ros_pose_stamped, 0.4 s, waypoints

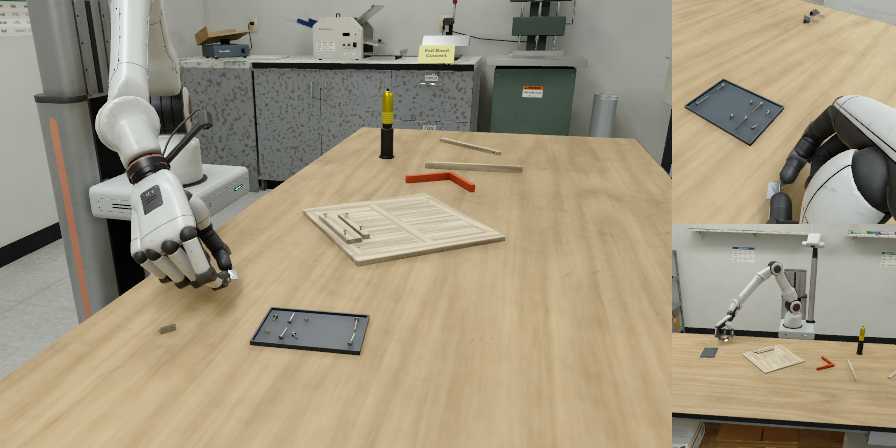R 458 -480 787, 43 28 -85, 37 -92 -12, 4, tips 25 47 154, 25 82 157, 9 63 94, -14 59 84, -30 57 76. Base. Camera 857 -1194 1167, -28 90 -34, 96 29 -1
pose: {position: {x: 0.4577, y: -0.4801, z: 0.7874}, orientation: {x: -0.949, y: -0.166, z: -0.248, w: 0.106}}
gripper: {position: 0.0040}
thumb: {thumb_x: 0.0248, thumb_y: 0.0473, thumb_z: 0.1541}
index: {index_x: 0.0255, index_y: 0.0825, index_z: 0.1568}
middle: {middle_x: 0.0094, middle_y: 0.0628, middle_z: 0.0943}
ring: {ring_x: -0.0144, ring_y: 0.0592, ring_z: 0.0842}
little: {little_x: -0.0300, little_y: 0.0574, little_z: 0.0764}
base: {forward: 0.0000, left: 0.0000, turn_left: 0.000}

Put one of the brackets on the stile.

pose: {position: {x: 0.4787, y: -0.4711, z: 0.8031}, orientation: {x: -0.914, y: 0.004, z: -0.362, w: 0.182}}
gripper: {position: 0.0002}
thumb: {thumb_x: 0.0245, thumb_y: 0.0490, thumb_z: 0.1533}
index: {index_x: 0.0259, index_y: 0.0799, index_z: 0.1557}
middle: {middle_x: 0.0093, middle_y: 0.0623, middle_z: 0.0946}
ring: {ring_x: -0.0147, ring_y: 0.0595, ring_z: 0.0839}
little: {little_x: -0.0295, little_y: 0.0573, little_z: 0.0764}
base: {forward: -0.0002, left: -0.0001, turn_left: 0.000}
